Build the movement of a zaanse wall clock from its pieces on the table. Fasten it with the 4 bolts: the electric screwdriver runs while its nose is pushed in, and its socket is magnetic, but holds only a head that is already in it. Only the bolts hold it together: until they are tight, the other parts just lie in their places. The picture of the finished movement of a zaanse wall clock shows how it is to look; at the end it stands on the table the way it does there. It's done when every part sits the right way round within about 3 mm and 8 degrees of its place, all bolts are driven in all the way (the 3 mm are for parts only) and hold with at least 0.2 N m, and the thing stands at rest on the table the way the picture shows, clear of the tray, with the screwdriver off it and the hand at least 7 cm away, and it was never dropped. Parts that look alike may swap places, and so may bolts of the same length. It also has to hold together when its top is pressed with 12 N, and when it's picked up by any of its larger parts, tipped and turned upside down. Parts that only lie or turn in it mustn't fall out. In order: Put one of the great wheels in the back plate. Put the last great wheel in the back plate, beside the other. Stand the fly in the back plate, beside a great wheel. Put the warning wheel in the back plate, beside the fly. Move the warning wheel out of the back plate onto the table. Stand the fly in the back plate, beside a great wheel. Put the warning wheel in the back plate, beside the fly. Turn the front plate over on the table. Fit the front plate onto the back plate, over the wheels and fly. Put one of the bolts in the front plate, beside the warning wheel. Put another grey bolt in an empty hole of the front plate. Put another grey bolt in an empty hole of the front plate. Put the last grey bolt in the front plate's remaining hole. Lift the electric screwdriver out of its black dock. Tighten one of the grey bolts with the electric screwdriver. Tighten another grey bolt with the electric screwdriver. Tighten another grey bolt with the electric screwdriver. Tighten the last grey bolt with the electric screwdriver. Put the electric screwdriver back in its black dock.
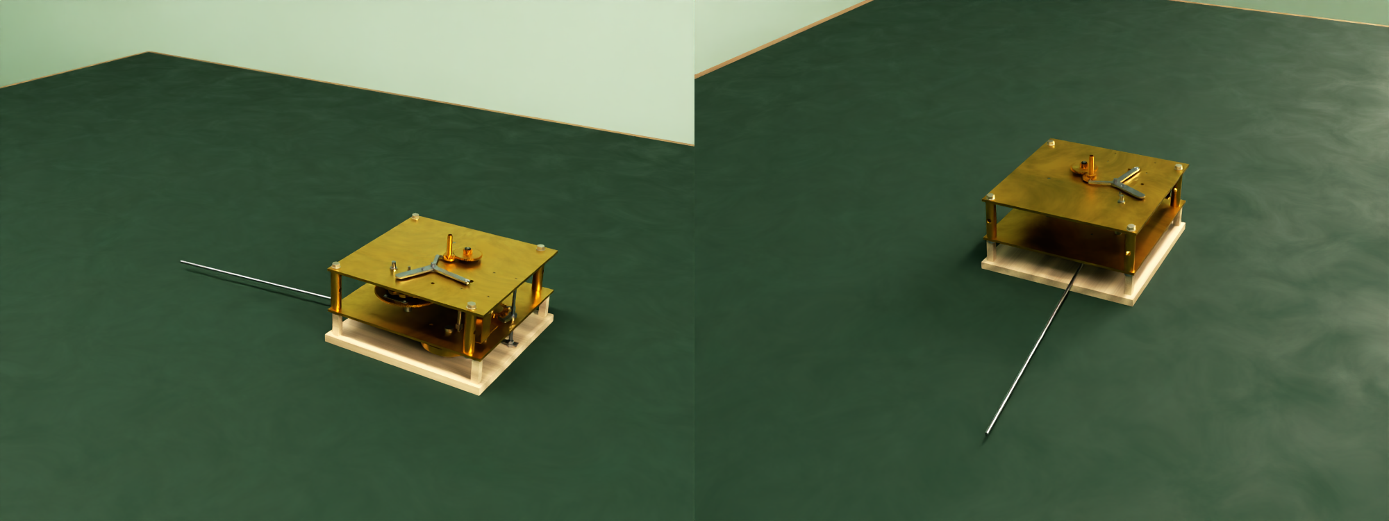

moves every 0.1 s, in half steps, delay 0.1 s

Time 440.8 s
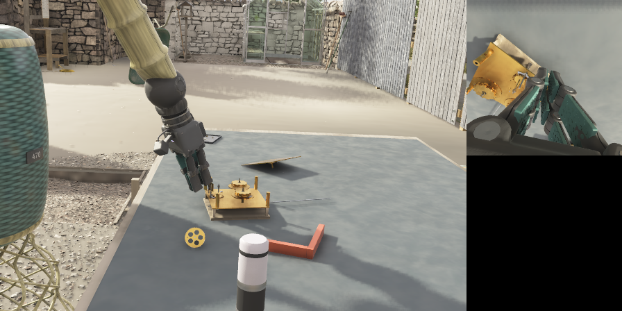C515 R484589533532593518441505580003e409438481

R504498501500496500500
hold
hold
hold
R502500499
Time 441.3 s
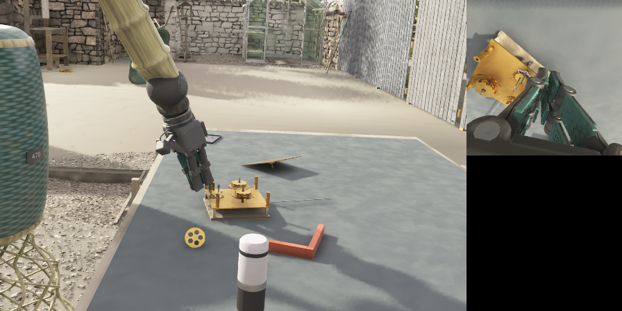C515 R485589533532593518439506579004e410440477

hold
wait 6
R500500500500502500500
R501502502
R501502502501502502500
hold
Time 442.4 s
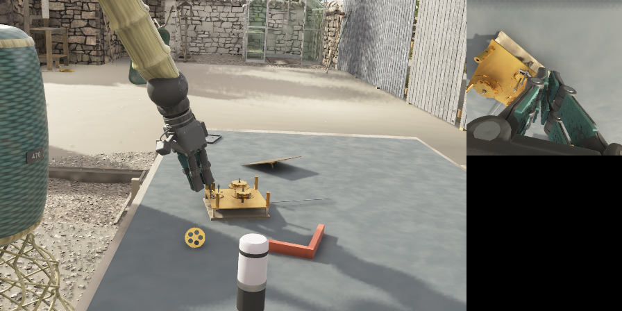C515 R485589533532593518440506579004e410440478

hold
hold
hold
hold
hold
hold
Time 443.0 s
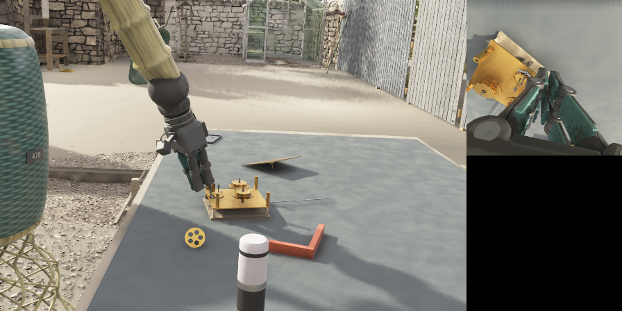C515 R485589533532593518440505580003e411440477

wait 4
R498500501499498498500
R494498502499496496500
R494498502499496498500
hold
R500502500
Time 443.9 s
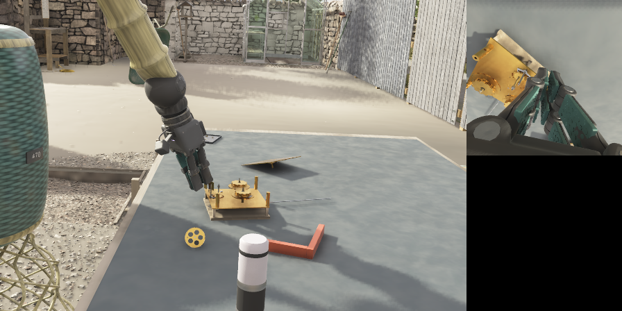C515 R485589534533593519438506578003e410439478

hold
hold
hold
hold
hold
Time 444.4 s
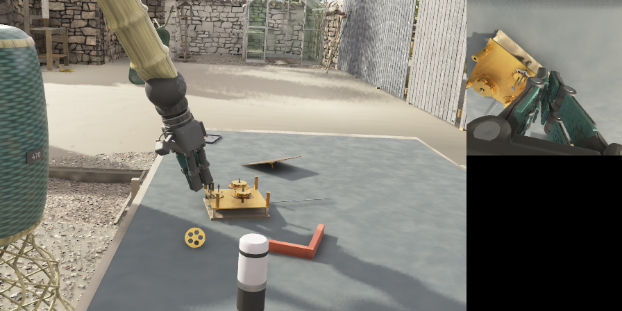C515 R485589534533593519438506578003e410439478

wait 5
R500500500499502498500
R501502502499504498500
R501500502498502501500
R500500500
hold
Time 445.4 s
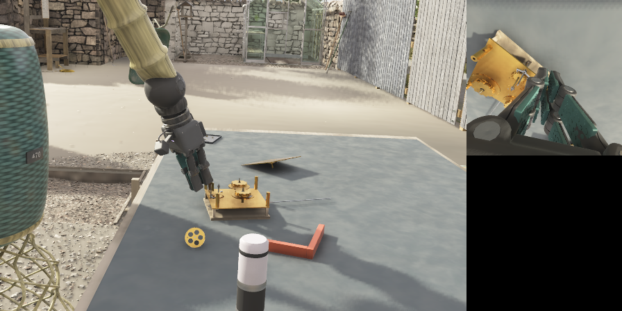C515 R485589534533593517440507579003e409439481

hold
hold
hold
hold
hold
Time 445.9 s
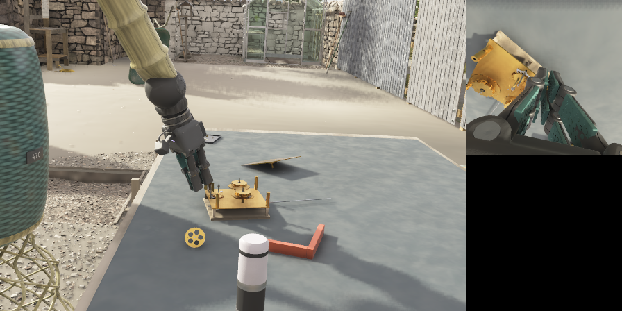C515 R485589534533593517439507579003e409439481

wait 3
R499500498
R496498495503498501500
R496496495
hold
hold
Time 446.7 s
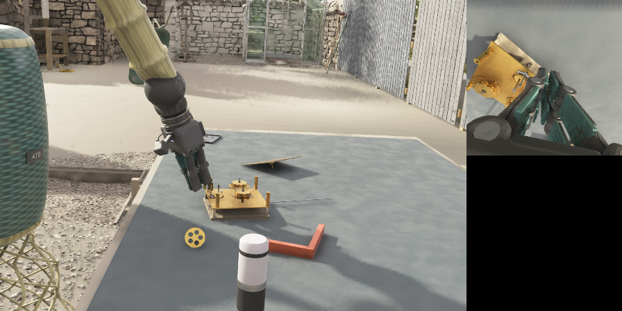C515 R484589533532593519439506579003e409439478

hold
hold
hold
hold
hold
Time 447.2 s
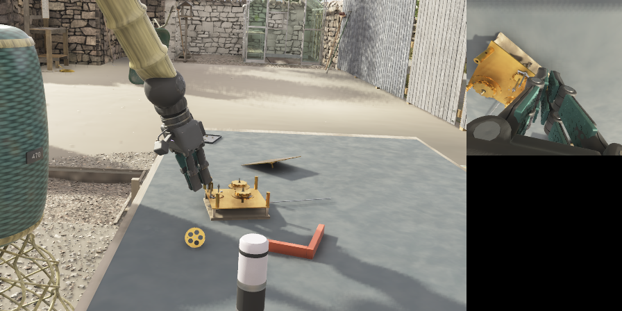C515 R484589533532593519439506579003e409439477

hold
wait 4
R498502501500504500500
R499504503498506501500
hold
hold
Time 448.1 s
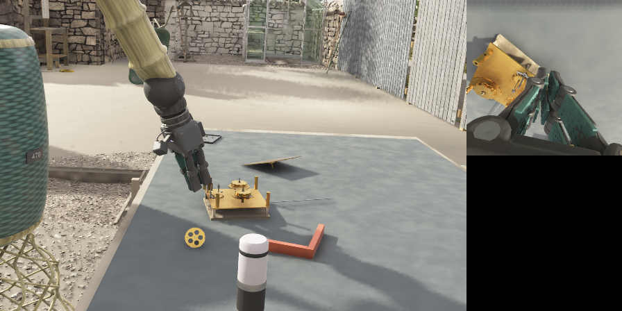C515 R484589533533593517441506580003e409439480

hold
hold
hold
hold
hold
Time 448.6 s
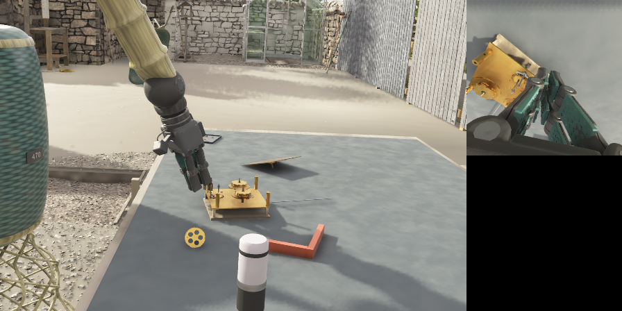C515 R484589533533593517441506580003e409438481

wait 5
R500500500502498499500
R502500499503496497500
hold
hold
hold
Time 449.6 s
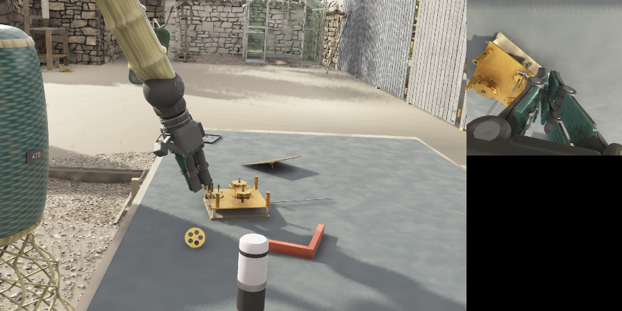C515 R484590533534592519439506579003e409438480

hold
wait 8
R500500500499500503500
R503500501497498505500
hold
hold
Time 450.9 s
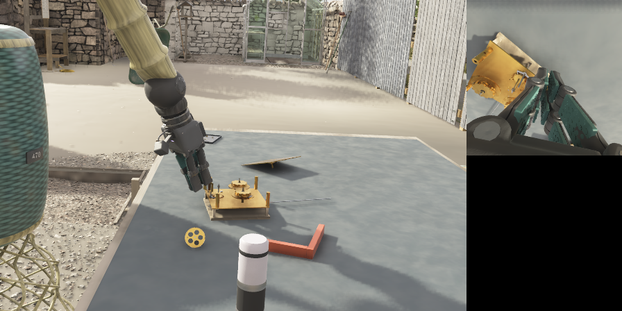C515 R484589533532593518439505579004e410440477

hold
hold
hold
hold
hold
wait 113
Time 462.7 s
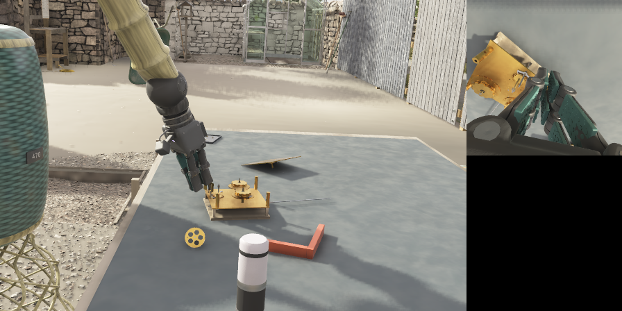C515 R485589533532593518439505579003e410440477

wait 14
R500498500
R500496500
R500484500
R498468501
R498456501
R500452500
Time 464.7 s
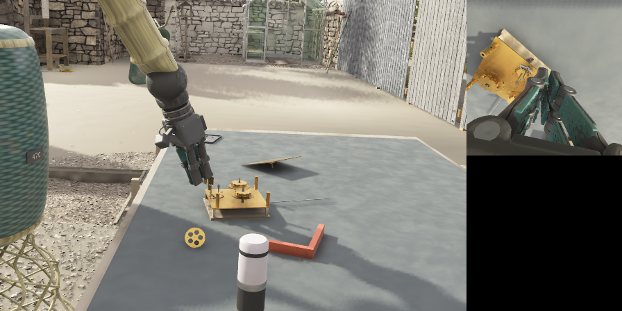C515 R484584533532593518439505579003e408439473

R502458499
R502468499
R501482502
hold
hold
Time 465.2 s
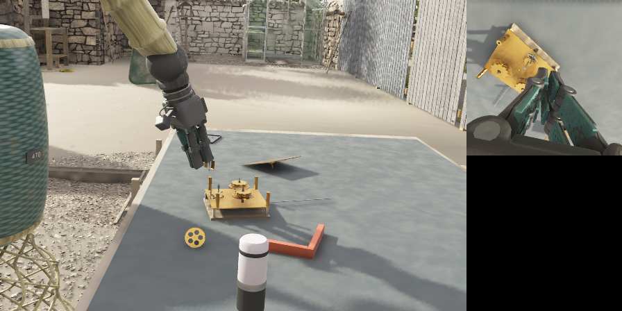C515 R485576533532593518439505579004e403438465

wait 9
R500498500
R500494500
R500492500
R498490501
R498490501
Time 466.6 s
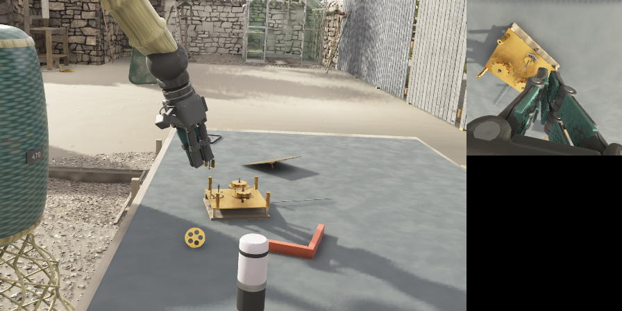C515 R485575533532593518439505579003e402438464

R500492500
R500494500
hold
hold
hold
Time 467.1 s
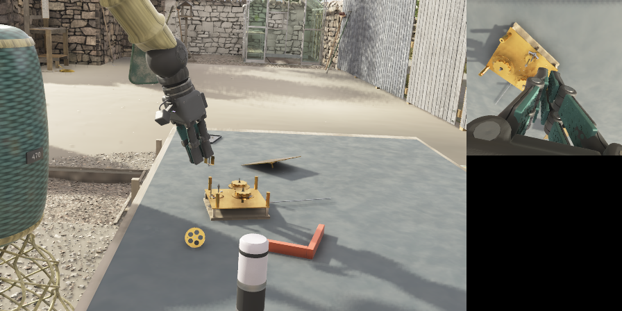C515 R484573533531593518439505579003e402437463

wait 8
B500500502
R501500510500498500500 B500500511
R502500527500496500500 B500500525
R504500547500492500500 B500500539
R502500558500488500500 B500500551
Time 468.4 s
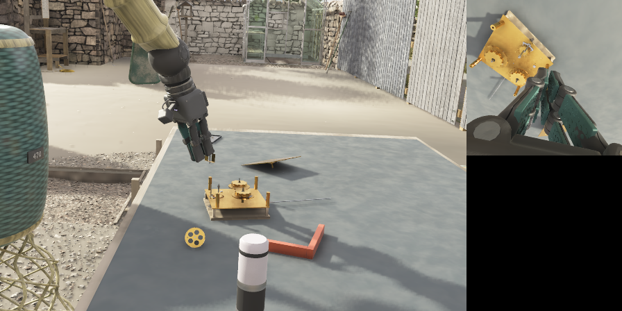C515 R485573541530593520435505575004e406438466

R500500556500488500500 B500500561
R496500548500490500500 B500500568
R494500537500494500500 B500500571
R493500525500496500500 B500500571
B500500568
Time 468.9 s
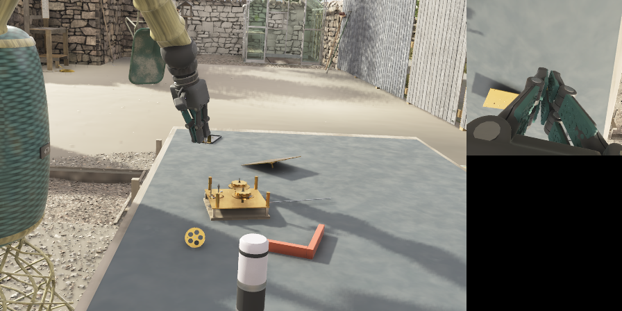C515 R480573588522593528414505550003e427440491

R500500498 B500500562
R505500484502502500500 B500500553
R513498471502506500500 B500500541
R520498458500510500500 B500500527
R523500451500510500500e493494468 B500500513
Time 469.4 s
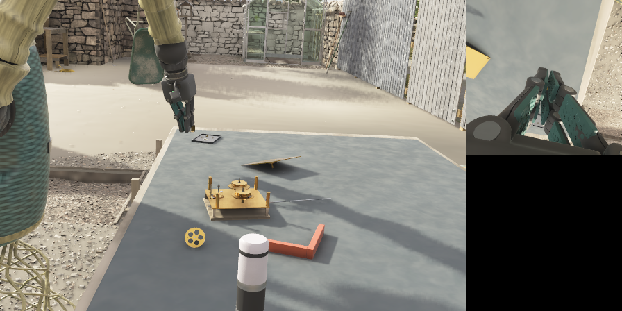C515 R468573616516593533405505532003e437439510

R524498450500510500500
R521500453500510500500
R514500470500508500500
R507500485
hold
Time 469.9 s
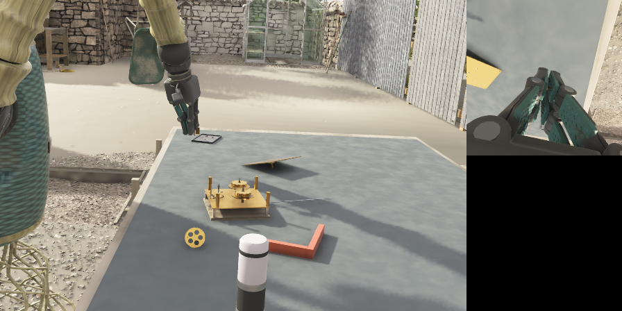C515 R473573607518593532408505538003e436438504

hold
hold
hold
hold
hold
hold
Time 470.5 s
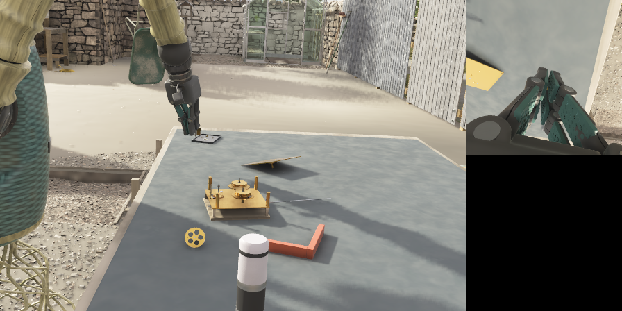C515 R473573606518593532408505538003e436437504

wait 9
R500500498499502504500
R502502492498506510500
R507504483498510522500
R511504476495516534500
R514506468492522543500
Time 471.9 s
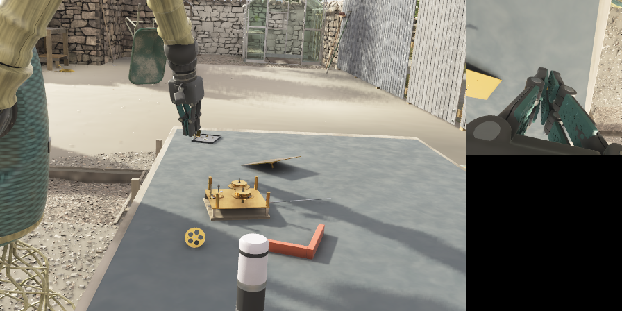C515 R474574603509595529410495544004e442441498

R514508462488526549500
R514508460486528552500
R514508458481530555500e569570461
R514508458477528555500
R516508460475528552500
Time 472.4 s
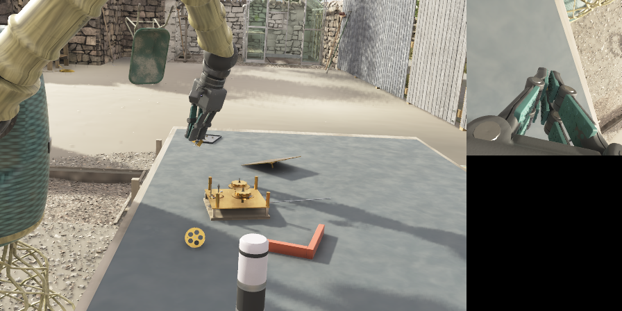C515 R478576592469593519435465568003e463459483

R514508460472526551500
R514508458470524551500
R514506458468524551500e540548512
R514506458464522550500
R514506458462518548500
